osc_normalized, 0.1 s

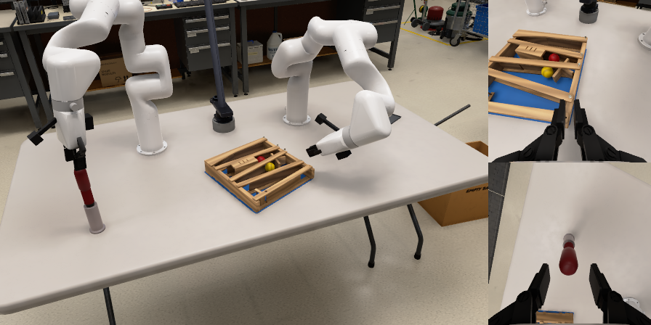R 501 -566 261, 5 -13 -99, -93 -37 0, 58. L 504 185 117, -69 -43 -59, -51 86 -3, 12. Camera 1566 -414 833, -81 26 -53, 33 94 -4

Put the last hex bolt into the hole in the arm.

[0.000, 0.000, 0.000, 0.000, 0.000, 0.000, -0.31, 0.003, 0.001, 0.002, 0.003, -0.003, 0.000, 0.73]
